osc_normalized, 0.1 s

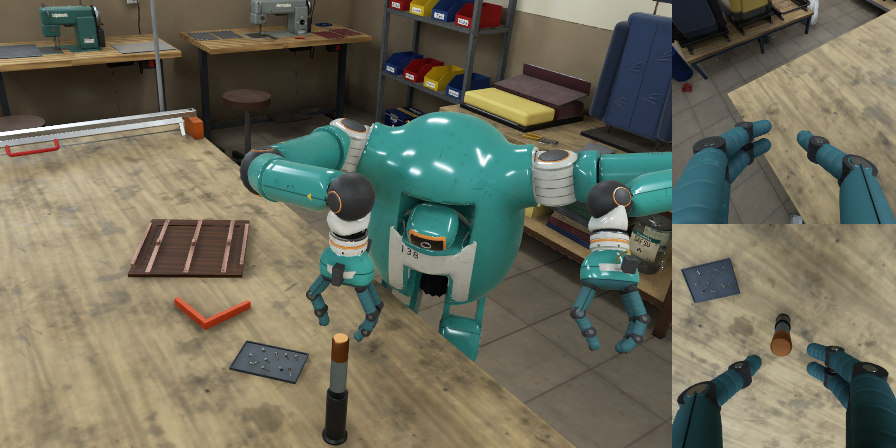R 564 -84 267, 0 0 -100, 9 100 0, 49, tips 0 -34 146, 12 33 147, -12 33 147. L 480 337 285, 63 13 -77, 21 -98 0, 28, tips 0 23 146, 12 -22 147, -12 -22 147. Base. Camera 1363 127 890, -85 -25 -47, -30 95 5

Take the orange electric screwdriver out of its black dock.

[-0.017, -0.009, -0.095, 0.000, 0.000, 0.000, 0.21, 0.000, 0.000, 0.000, 0.000, 0.000, 0.000, 0.000, 0.000, 0.000, 0.000, 0.000, 0.000, 0.000, 0.000, 0.000, 0.56, 0.000, 0.000, 0.000, 0.000, 0.000, 0.000, 0.000, 0.000, 0.000, 0.000, 0.000, 0.000]
